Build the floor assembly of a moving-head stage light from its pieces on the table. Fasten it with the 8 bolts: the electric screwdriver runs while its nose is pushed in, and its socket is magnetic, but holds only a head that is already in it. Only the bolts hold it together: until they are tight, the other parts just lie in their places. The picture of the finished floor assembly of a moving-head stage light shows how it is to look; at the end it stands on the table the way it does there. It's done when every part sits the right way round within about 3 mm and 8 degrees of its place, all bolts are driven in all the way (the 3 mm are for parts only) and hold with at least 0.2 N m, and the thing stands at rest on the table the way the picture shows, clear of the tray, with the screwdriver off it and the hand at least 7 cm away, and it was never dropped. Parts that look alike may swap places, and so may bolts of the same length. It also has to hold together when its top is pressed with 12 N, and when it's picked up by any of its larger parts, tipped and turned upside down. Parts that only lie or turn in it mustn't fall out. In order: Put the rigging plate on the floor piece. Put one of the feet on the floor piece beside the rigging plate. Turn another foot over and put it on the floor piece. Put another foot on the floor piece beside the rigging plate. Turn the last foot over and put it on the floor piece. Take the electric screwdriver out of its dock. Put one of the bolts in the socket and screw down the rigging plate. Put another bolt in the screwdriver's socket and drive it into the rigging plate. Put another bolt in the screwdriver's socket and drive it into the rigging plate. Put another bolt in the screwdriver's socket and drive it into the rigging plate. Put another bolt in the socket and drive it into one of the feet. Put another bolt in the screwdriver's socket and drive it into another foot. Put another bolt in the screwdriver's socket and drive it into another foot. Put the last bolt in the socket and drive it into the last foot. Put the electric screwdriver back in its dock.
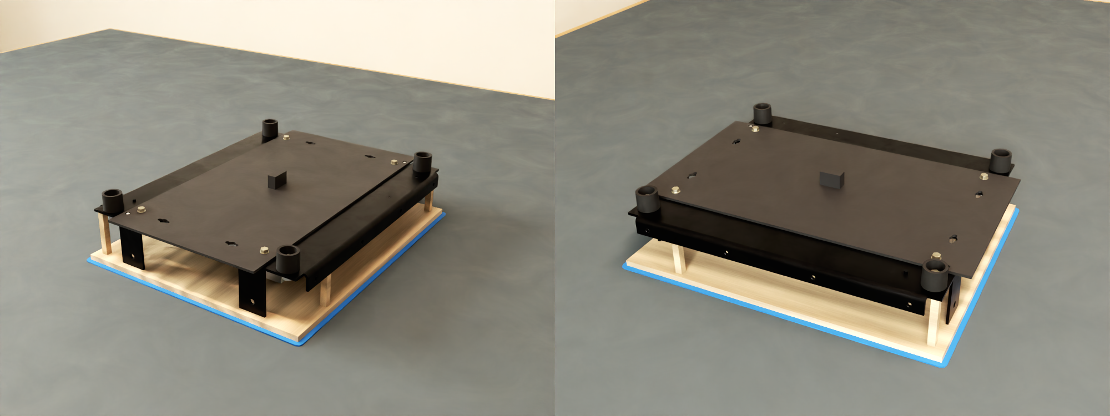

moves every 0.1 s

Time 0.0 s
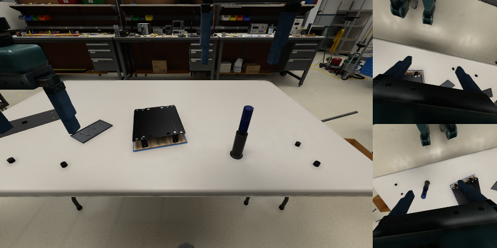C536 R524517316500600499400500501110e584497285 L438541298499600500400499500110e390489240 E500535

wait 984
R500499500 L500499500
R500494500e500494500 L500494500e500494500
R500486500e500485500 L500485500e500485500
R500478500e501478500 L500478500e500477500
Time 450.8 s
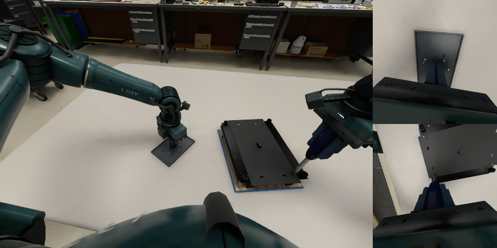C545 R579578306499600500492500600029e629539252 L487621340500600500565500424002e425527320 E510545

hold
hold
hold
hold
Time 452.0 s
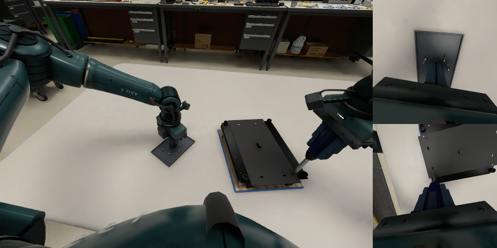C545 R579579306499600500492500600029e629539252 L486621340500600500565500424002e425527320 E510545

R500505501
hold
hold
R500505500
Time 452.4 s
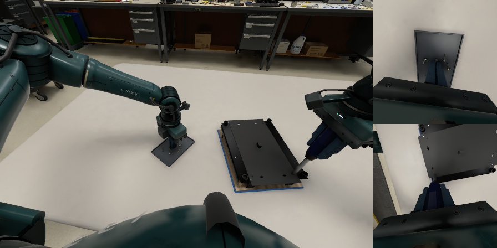C545 R579579306499600500492500600029e629539252 L487621340500600500565500424002e425527320 E510545

hold
hold
hold
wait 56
R500502501 L500499501
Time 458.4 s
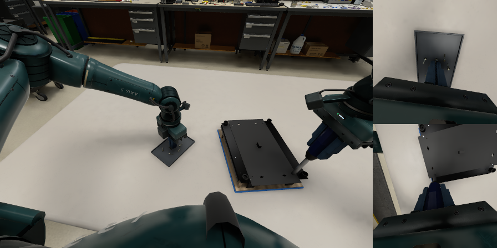C545 R579579306499600500492500600029e629539252 L487621340500600500565500424002e425527320 E510545

R500496501 L501494501500501498500
R499490500 L507492499499504492500
R498484500501502500500 L515493497499508486500
R489475503500507500500 L520494495499511481500
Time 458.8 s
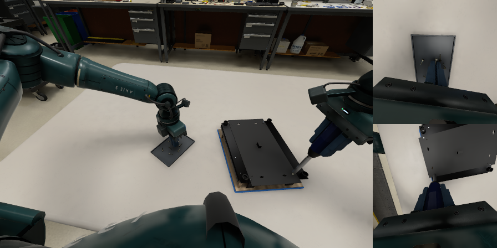C545 R579574306499600500493500600029e629538252 L490618339511599499560492420002e420528318 E510545

R476473507500513500500 L523495493500512478500
R466473510500518500500e484478531 L524495492501513476500e478517493
R460476509500522500500e481469530 L523493491502513476500
R458479509500525500500e478469530 L522491492503512476500
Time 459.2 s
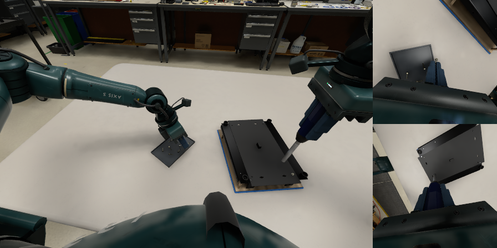C545 R567564309499600500515500599029e621528264 L498615336540592495540478411002e411535316 E510545

R458481511500527500500 L520490493504511476500
R457483513500529500500 L519487493505510476500
R455487514500529500500 L516484492505510476500
R455490514501529500500e465482527 L513481491507509476500
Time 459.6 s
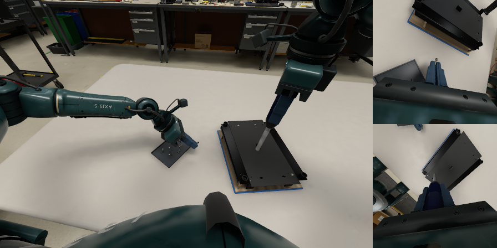C545 R546557315500600500559500581029e609520278 L508610332572569490512474404002e403547311 E510545

R453491513501529501500 L511479491508508475500
R454491512500527501500 L510478490508508476500
R454492513500525500500 L509478490509507476500
R455495513500522500500 L507479489509505476500
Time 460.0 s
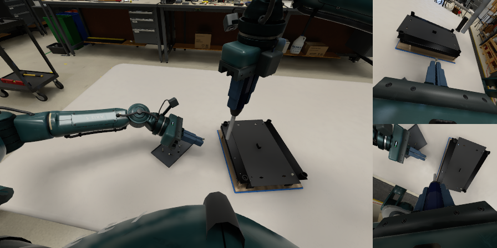C545 R526553321500600500586500550029e591513289 L513599328591540488493485401002e396561303 E510545

R459498512501517500500 L504482490509503478500
R473503508501511500500 L502489492507503483500
R489510504 L501497494505502488500
R498510502500502501500 L500501497503501493500
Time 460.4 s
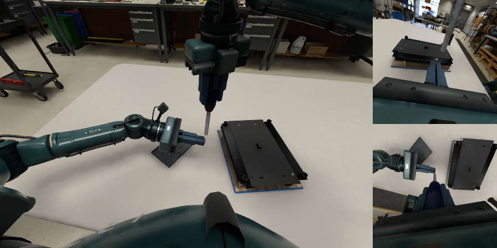C545 R513554324501600500594499534029e580512293 L514594325598517487487498401002e395574294 E510545

R501504500
hold
hold
hold
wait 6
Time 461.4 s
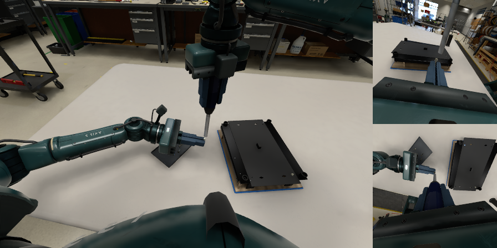C545 R513556324500600500594500533029e580513293 L513595325598515487487499401002e395575294 E510545

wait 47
R500500501
R499502502
R499505503
R500507502
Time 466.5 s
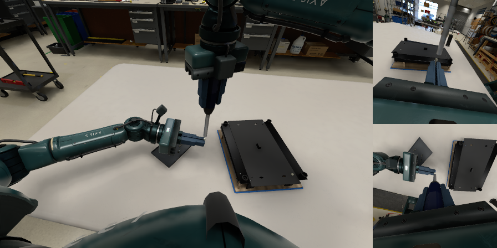C545 R513557325500600500594500533029e580513294 L513595325598515487487499401002e395575294 E510545

R500508502
R500505501
R500503500
hold
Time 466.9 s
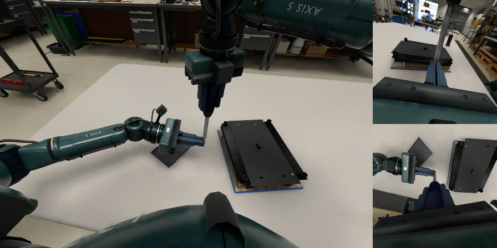C545 R513560326500600500594500533029e580515294 L513595325598515487487499401002e395575294 E510545

R500500500
R501500500
hold
R500500501
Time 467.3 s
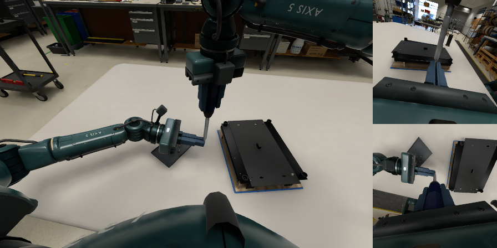C545 R513560326500600500594500533029e581515294 L513595325598515487487499401002e395575294 E510545

R499500502500504499500
R498500500500516500500
R499501499501527500500
R501501499500531500500
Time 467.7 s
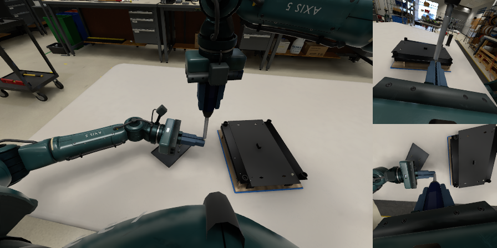C545 R513560326501600501600499505029e580514294 L513595325598515487487499401002e395575294 E510545

R501500500500530500500e501492497
R501500501500527500500
R500500501500517500500
R500501500500493500500
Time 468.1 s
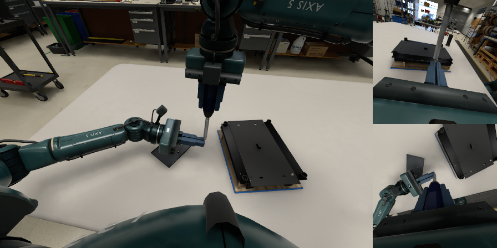C545 R514560326501600500597500475029e580511293 L513595325598515487487499401002e395575294 E510545

R499501499500472500500
R500501499500464500500
R500501500500463500500
R500502500500463500500
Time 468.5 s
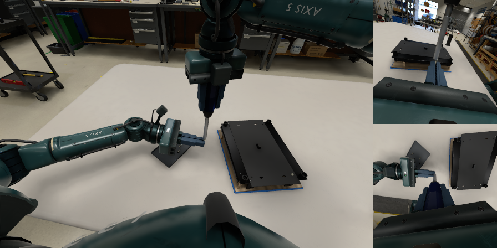C545 R513560326500600500596500528029e580514294 L513595325598515487487499401001e395575294 E510545

R500502500500464500500
R500501500500466500500
R500501499500467500500
R501501499500469500500
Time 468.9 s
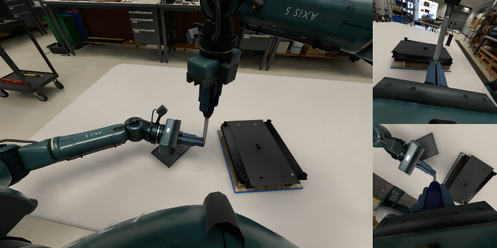C545 R513560326500600500570500572029e580517295 L513595325598515487487499401002e395575294 E510545

R501501500500476500500
R500501500500493500500
R499501500500507499500
hold
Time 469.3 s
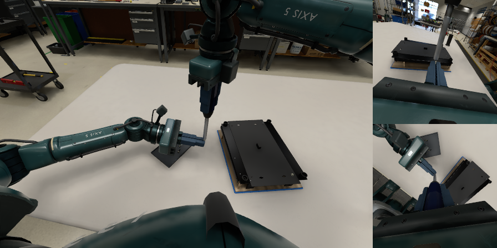C545 R513560326500600500564500577029e580517295 L513595325598515487487500401001e395575294 E510545

R500501500500503500500
hold
hold
hold
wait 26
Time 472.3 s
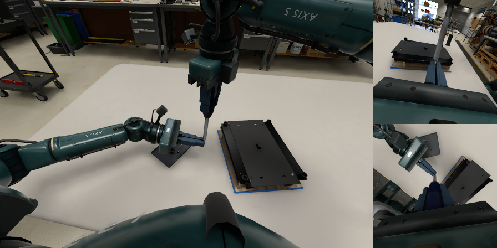C545 R513560326500600500565500576029e580517295 L513595325598515487487500401002e395575294 E510545

R500500498
R500499498
hold
R500500501
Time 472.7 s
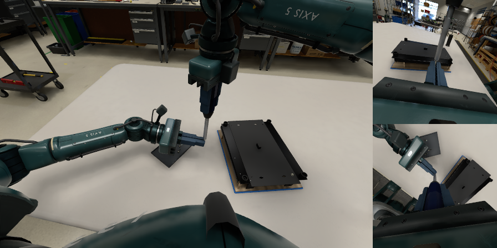C545 R513560326500600500565500576029e580517295 L513595325598515487487500401002e395575294 E510545

hold
R499500501500499500500
R499500500501489500500
R500500499501476500500
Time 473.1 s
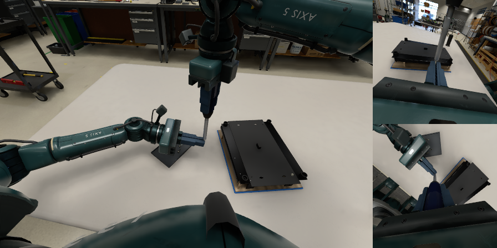C545 R513560326500600500555500583029e580517295 L513595325598515487487499401002e395575294 E510545

R501500499500470500500
R502500500500469500500
R500500501500471500500
R499499500500476500500
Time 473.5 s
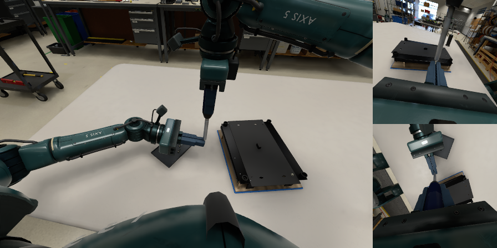C545 R512560326500600500514500599029e580520296 L513595325598515487487499401002e395575294 E510545

R499499500500497500500
R500500499500522500500
R500500499500534500500
R501501499500536500500e502493497
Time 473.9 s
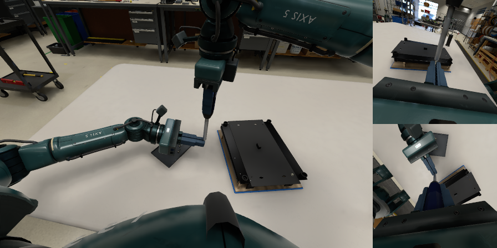C545 R513560326500600500544500590029e580519296 L513595325598515487487499401002e395575294 E510545

R501501500500537500500
R501500500500536500500
R500500500500534500500
R500500500500533499500
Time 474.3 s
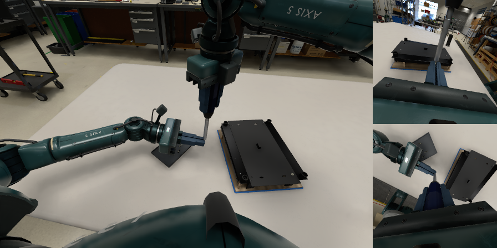C545 R513560326500600500584500554029e581516294 L513594325598515487487500401002e395575294 E510545

R500500500500531499500
R500499500500529500500
R500499500501514500500
R500499500500496499500
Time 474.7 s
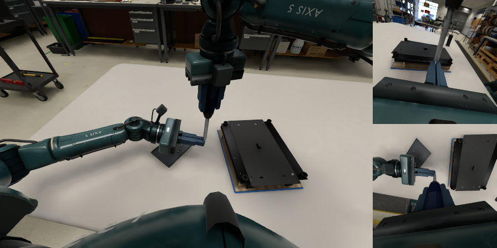C545 R513560325500600500597500526029e581514294 L513594325598515487487500401001e395575294 E510545

R500499500500491499500
hold
hold
hold
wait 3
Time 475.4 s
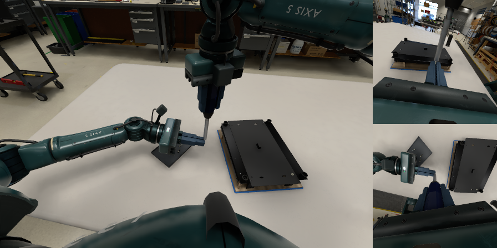C545 R513560326500600500594500534029e580515294 L513594325598515487487499401001e395575294 E510545

hold
hold
hold
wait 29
L499500500500500500514
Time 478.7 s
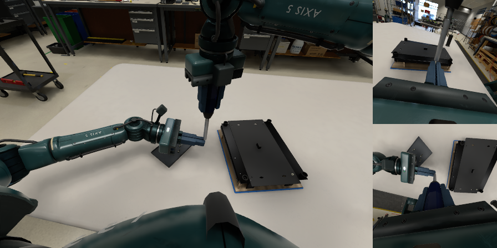C545 R513560326500600500594500534029e580515294 L513594325598515487487499401001e395575294 E510545

L499500500500500500509
L500500500
hold
L499500500
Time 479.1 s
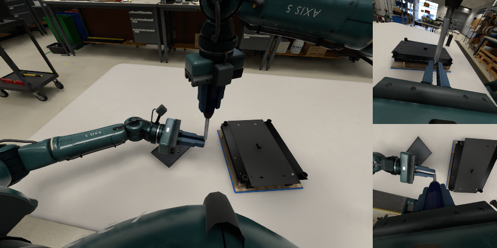C545 R513560326501600500594499534029e580515294 L513595325598515487487499401010e395575294 E510545

L491498501
L485498501498499502500
L489500501489497507500
L496503501479495512500
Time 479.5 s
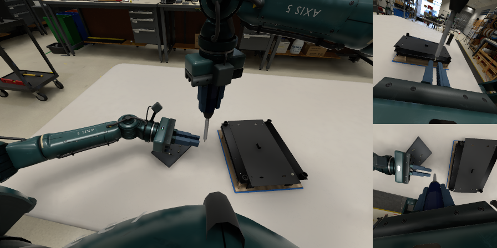C545 R513560326501600500594499534029e580515294 L509594325597520488490487401010e392572293 E510545

L499507501475494515500
L498509501474492516500
R504499502500499501500 L497509501474490516500e501468516
R508500504500497501500 L496509501475489517500
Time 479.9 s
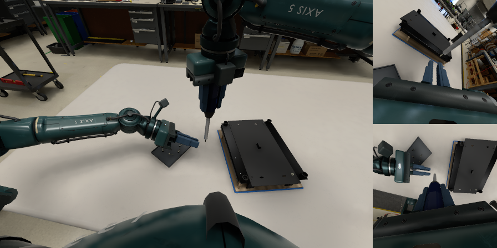C545 R515560326500600500594500535029e581515294 L508598326592539489510450414010e392559299 E510545

R513500507500495500500 L496510501475488517500
R517500510500493500500 L496511501476487516500
R522501512500490500500 L495511502477485516500
R526502513500487500500 L495510502477483516500
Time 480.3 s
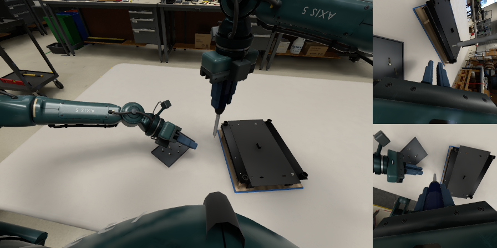C545 R523561331500600500588500547029e585517293 L506603326582556490541430442010e395546305 E510545

R527502514500485500500 L495510501478483516500
R528502515500484500500 L494510502479482516500
R527503515500483500500 L494510502480480516500
R526503515501482499500 L493510502482479515500
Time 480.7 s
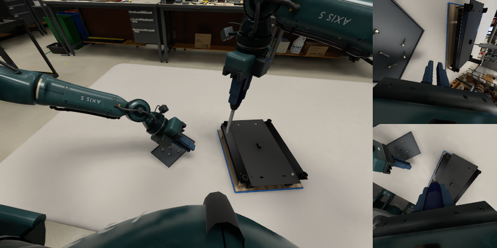C545 R533562337499600500576501565029e591520291 L504607327571570491567429476010e402532311 E510545

R526502515501481499500 L492509502483478515500
R526501515500480500500 L491508501483477515500e522474507
R527501515500480500500 L491508501484477515500e517483505
R527502515500480500500 L491508501486476515500e516488504
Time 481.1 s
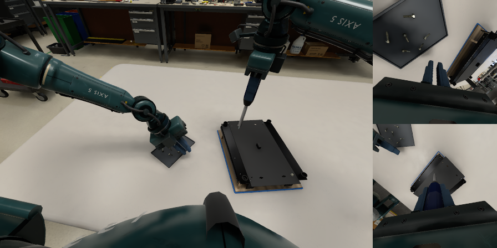C545 R546564344500600500550500587029e595522289 L500612328554584494583448523010e411521314 E510545

R527504515500481500500 L491507501487475515500e514491503
R527504514500481500500 L492505502488474515500e512495503
R527503514500481500500 L491504502489473515500e509498504
R526503515500482500500 L490503502491473514500e506502503
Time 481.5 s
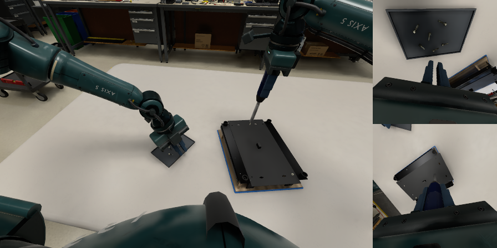C545 R557565350499600499526501596029e598524288 L496613329538593496577471557010e416518315 E510545

R526504515501483500500 L490503501492472514500e504506503
R526505515501484500500 L489502501493471514500e502510503
R525504514500486500500 L489501502495472513500e506504503
R523505512500488499500 L488502502496472513500
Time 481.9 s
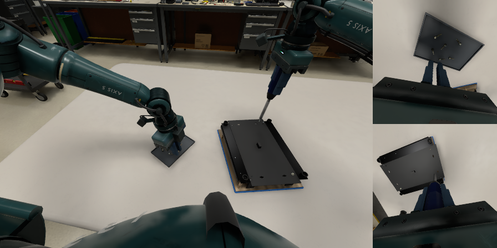C545 R568567356499600499502501600029e598525288 L491614330519598499549492587010e418520316 E510545

R519507510500491499500 L489501502498472513500
R515509507500494500500 L491500501499475511500
R507509503 L493500501500482508500
R502506501501499500500 L496500501500488506500
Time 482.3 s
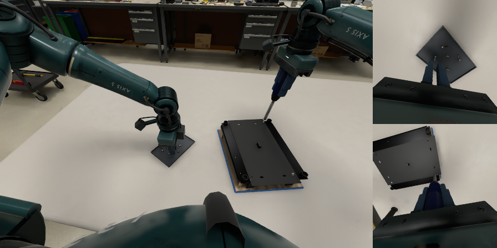C545 R575572360499600499492501600029e599528289 L487615331502600501513499599010e425517317 E510545

R500502500 L498500500500494503500
R500500499500500500500
hold
hold
hold
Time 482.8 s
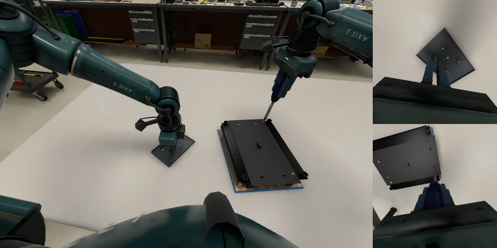C545 R575572359499600500492500600029e599528288 L486614331500600501510499599010e426516317 E510545

hold
hold
hold
hold
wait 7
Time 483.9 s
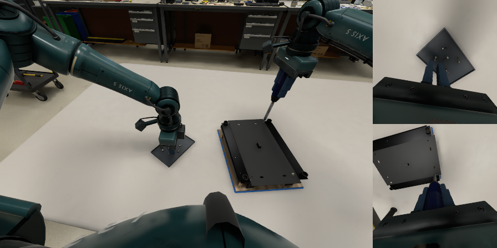C545 R575572359499600500492500600029e599528288 L486614331500600501510499599010e426516317 E510545

hold
hold
hold
hold
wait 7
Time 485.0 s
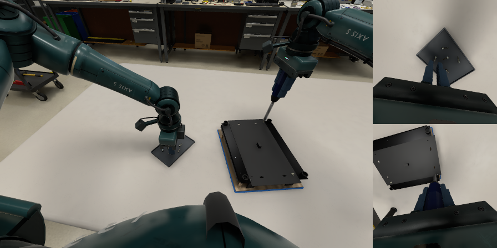C545 R575572359499600500492500600029e599528288 L486614331500600501510499599010e426516317 E510545

hold
hold
hold
hold
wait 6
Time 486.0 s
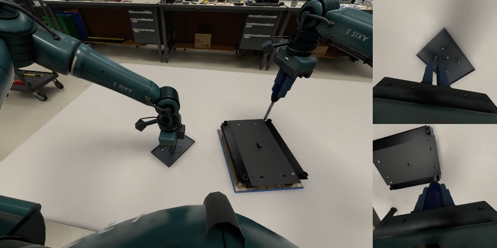C545 R575572359499600500492500600029e599528288 L486614331500600501510499599010e426516317 E510545

hold
hold
hold
hold
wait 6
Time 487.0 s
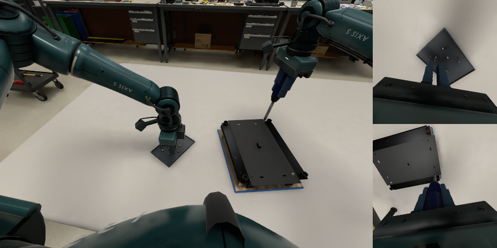C545 R575572359499600500492500600029e599528288 L486614331500600501510499599010e426516317 E510545

hold
hold
hold
hold
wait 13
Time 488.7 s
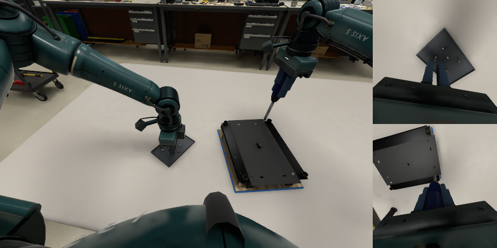C545 R575572359499600500492500600029e599528288 L486614331500600501510499599010e426516317 E510545

hold
hold
hold
hold
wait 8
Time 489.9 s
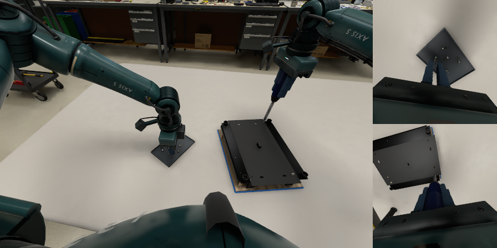C545 R575572359499600500492500600029e599528288 L486614331500600501510499599010e426516317 E510545

hold
hold
hold
hold
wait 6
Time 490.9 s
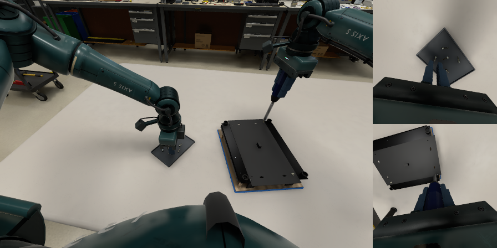C545 R575572359499600500492500600029e599528288 L486614331500600501510499599010e426516317 E510545

R500500500
R501502500
R502503500
R501504500
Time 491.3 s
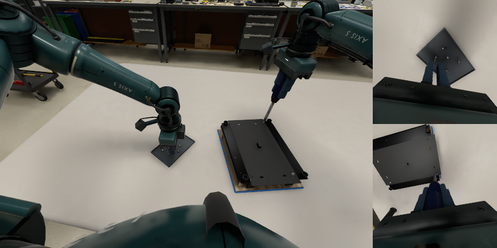C545 R576574360499600500492500600029e600529289 L487615331500600501510499600010e426516317 E510545

hold
R499501499
R500500499
R501501500
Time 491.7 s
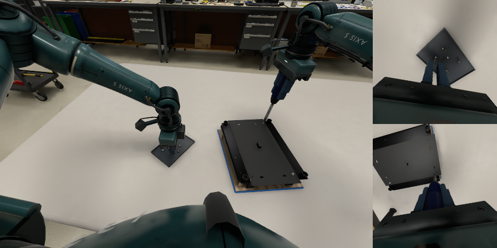C545 R575574359500600500492500600029e599529288 L486614331500600501510499599010e426516317 E510545

hold
R500500501
hold
R499500500
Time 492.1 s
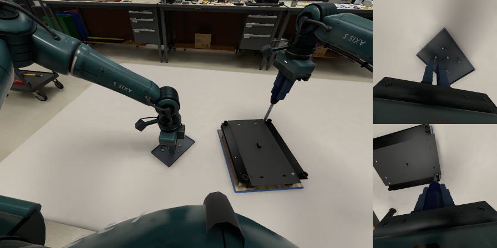C545 R575574359499600500492500600029e599529288 L486614331500600501510499599010e426516317 E510545

R499501499
hold
R500500499
R501500500
